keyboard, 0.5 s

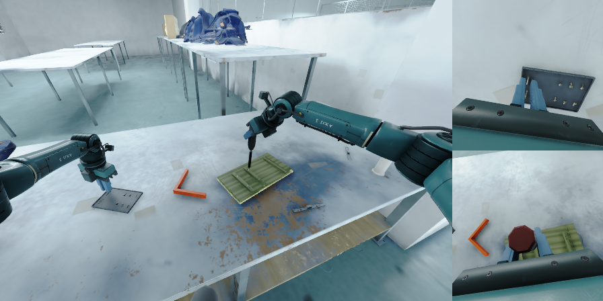R 94 325 572, -37 76 54, 82 0 57, 30. L -463 496 458, -10 99 2, 95 10 -29, 11. Base. Camera 1290, 0 57 82, 100 0 0

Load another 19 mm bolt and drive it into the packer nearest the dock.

R> d1 f4 s1 x29 L> a1 f15
